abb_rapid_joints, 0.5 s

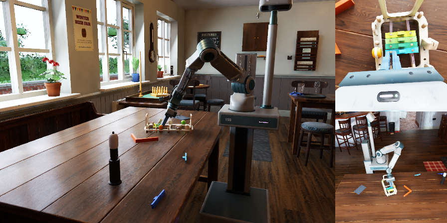R joints 27 56 -52 126 -61 -37 -95, 224 -466 47, 13 -43 -89, -96 -30 0, 6. Torso joints 517. Base. Camera 1695 92 444, -92 -33 -19, -34 94 0
MoveAbsJ [26.6,56.0,-52.2,126.3,-61.3,-36.6,-95.1], vmax, fine, tool0;
g_MoveTo 6.2;
Set_torso [517.0];
Set_base [0.0,0.0,0.0];

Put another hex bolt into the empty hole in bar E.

MoveAbsJ [26.6,56.2,-52.1,126.3,-61.0,-36.7,-95.3], vmax, fine, tool0;
g_MoveTo 21.2;
Set_base [-0.1,-0.2,0.0];
